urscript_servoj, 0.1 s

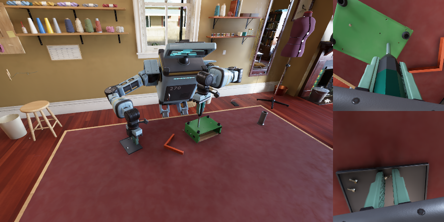R joints 85 66 -60 98 -104 88 -92, 492 -426 15, 0 0 -100, 86 51 0, 14. L joints 131 8 -87 80 -81 97 -79, 523 -9 213, -1 0 -100, 48 -88 -1, 31. Torso joints 351. Base. Camera 1260 -399 688, -84 20 -51, 23 97 0
servoj([1.4796, 1.1595, -1.0551, 1.7171, -1.8169, 1.5346, -1.6127]) # right
rq_move(223) # right
servoj([2.2852, 0.1467, -1.5122, 1.3896, -1.4092, 1.6843, -1.3841]) # left
rq_move(183) # left
set_torso([0.351])
set_base([0.000, 0.000, 0.0000])

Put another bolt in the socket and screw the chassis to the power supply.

servoj([1.4791, 1.1596, -1.0550, 1.7170, -1.8173, 1.5333, -1.6123]) # right
rq_move(229) # right
servoj([2.2820, 0.1468, -1.5144, 1.3915, -1.4131, 1.6813, -1.3832]) # left
rq_move(220) # left
